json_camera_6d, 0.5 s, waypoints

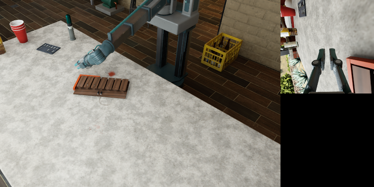R -388 -175 1459, -67 13 73, 57 71 40, 10. Base. Camera 936, 0 -73 -68
{"arm": {"position": [-0.388, -0.175, 1.459], "rotation": [0.471, -0.689, 0.551, 0.573, 0.714, 0.403], "gripper": 0.010}, "base": [0.000, 0.000, 0.000]}

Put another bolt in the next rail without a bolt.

{"arm": {"position": [-0.438, -0.214, 1.503], "rotation": [0.770, -0.180, 0.613, 0.302, 0.948, -0.100], "gripper": 0.010}, "base": [0.000, 0.000, 0.000]}
